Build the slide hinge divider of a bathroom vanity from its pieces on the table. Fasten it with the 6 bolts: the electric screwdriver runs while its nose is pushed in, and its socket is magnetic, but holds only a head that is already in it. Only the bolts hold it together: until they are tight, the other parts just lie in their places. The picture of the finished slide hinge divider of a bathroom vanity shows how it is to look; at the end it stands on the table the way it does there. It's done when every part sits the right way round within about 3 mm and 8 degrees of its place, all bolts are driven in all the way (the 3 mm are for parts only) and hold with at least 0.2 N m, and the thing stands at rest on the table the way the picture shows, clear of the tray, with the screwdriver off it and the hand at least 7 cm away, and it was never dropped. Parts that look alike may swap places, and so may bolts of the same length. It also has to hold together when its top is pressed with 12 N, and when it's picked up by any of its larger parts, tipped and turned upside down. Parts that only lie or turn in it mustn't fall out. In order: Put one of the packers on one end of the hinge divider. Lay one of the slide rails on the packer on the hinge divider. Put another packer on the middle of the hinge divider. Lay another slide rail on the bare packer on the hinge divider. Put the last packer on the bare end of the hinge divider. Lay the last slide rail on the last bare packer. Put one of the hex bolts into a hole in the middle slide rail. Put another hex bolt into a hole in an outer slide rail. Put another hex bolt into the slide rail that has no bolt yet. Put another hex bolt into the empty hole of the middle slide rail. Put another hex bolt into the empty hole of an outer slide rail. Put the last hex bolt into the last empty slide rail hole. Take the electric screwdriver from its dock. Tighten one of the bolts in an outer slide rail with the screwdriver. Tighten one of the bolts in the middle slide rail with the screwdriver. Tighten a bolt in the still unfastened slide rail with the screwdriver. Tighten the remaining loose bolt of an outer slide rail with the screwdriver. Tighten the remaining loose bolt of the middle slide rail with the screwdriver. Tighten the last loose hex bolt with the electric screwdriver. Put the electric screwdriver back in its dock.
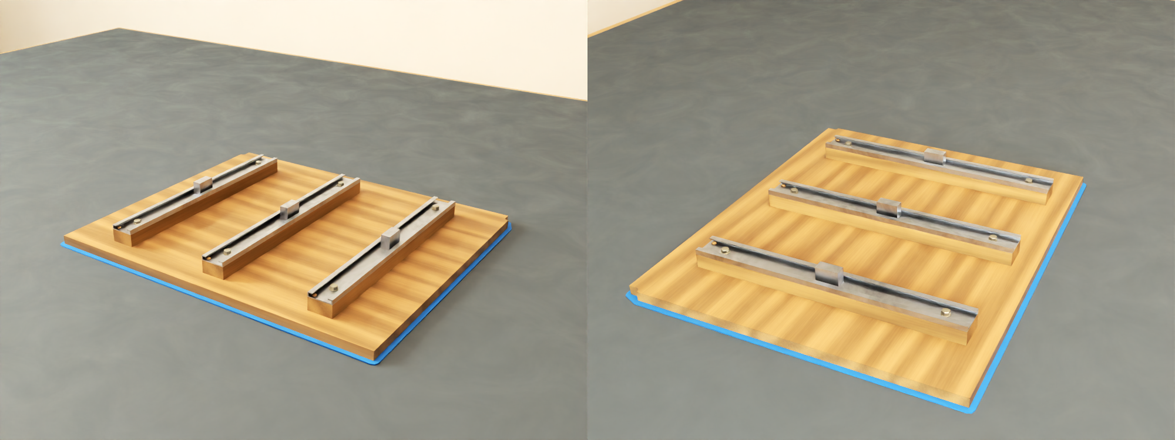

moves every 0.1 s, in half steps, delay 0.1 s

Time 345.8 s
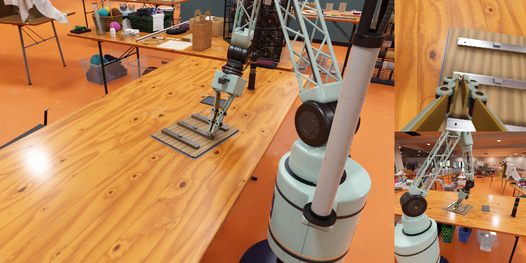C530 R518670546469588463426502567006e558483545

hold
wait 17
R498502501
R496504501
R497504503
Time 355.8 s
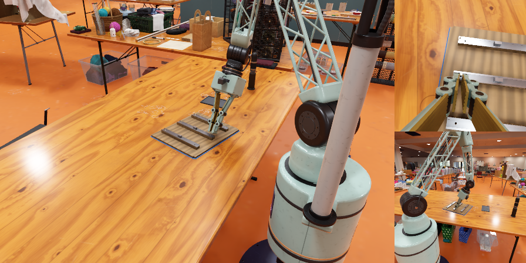C530 R518671546470588463426502567006e557483545

R498474499
R498470499
R496470501
R498478501
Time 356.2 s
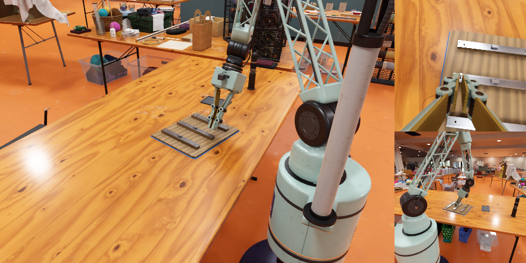C530 R517666546470588464426502567006e559479540

R500486500
hold
hold
R498500501498500501500
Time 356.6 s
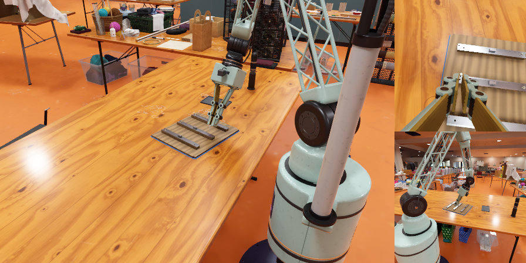C530 R517662546470588464426502567006e560477537

hold
R500500500
hold
hold
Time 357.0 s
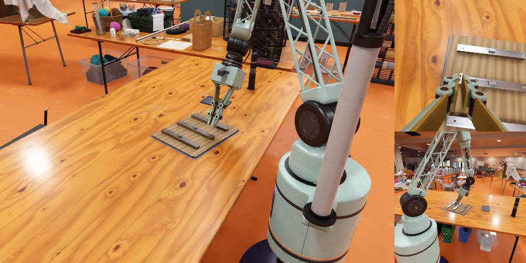C530 R517662546470588463426503567006e560478538

hold
hold
hold
hold
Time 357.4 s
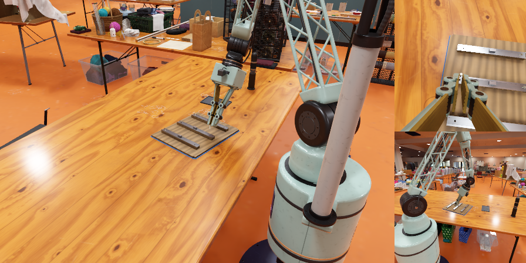C530 R517662546470588463426503567006e560478538

hold
hold
hold
hold
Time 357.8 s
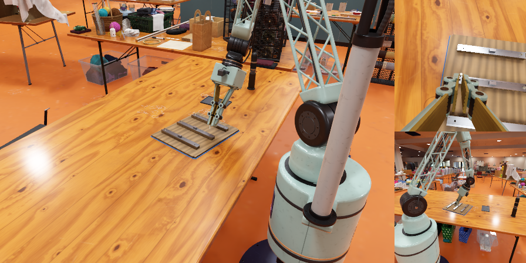C530 R517662546470588463426503567006e560478538

hold
hold
hold
hold
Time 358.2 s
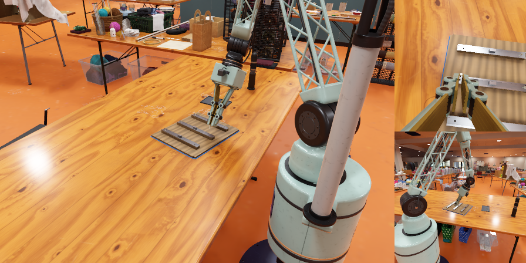C530 R517662546470588463426503567006e560478538

hold
hold
hold
hold
